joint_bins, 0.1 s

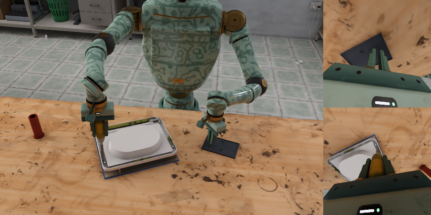R joints 101 15 -96 31 128 -108 35, 677 -248 199, 1 -3 -100, 26 -96 4, 33. L joints 47 27 -46 97 94 -132 -142, 486 174 34, 0 0 -100, -83 -55 0, 10. Torso joints 285. Base. Camera 1470 75 937, -79 -10 -60, -12 99 0

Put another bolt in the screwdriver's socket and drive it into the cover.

127 126 130 121 130 127 124 0 128 128 128 128 128 128 128 23 128 128 128 128
